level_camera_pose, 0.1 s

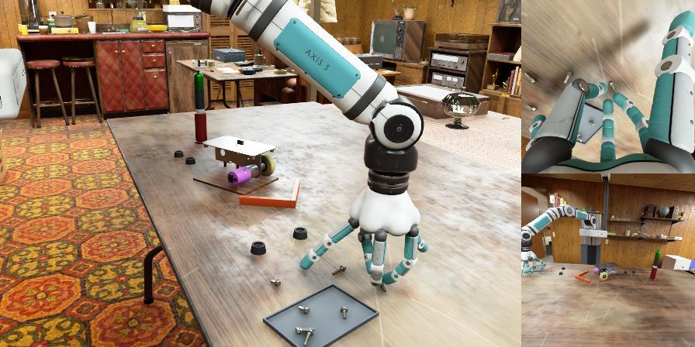R 193 407 639, 0 100 0, 29 0 -96, 17, tips 0 -16 146, 109 -35 133, 10 13 146, -10 14 147, -113 -36 129. Base. Camera 437, 0 35 94, 100 0 0
R548602410500600500529500404017t500500500i500500500m500500500r500500500l500500500 B500500500

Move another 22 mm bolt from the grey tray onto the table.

R543601404500600500561500421009t500505500i505499495m497496500r503496500
